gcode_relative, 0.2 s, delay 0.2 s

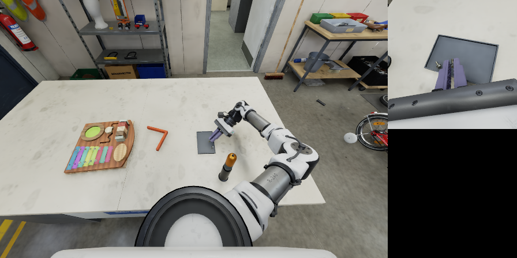R 687 -100 36, -37 65 -66, 87 49 0, 8. Base. Head 0 52. Camera 245 0 689, 62 0 -79, 0 -100 0

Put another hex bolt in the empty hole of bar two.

G91 G1 X-11.0 Y38.8 Z4.7 A-2.6 B-3.9 C3.0 S14.5
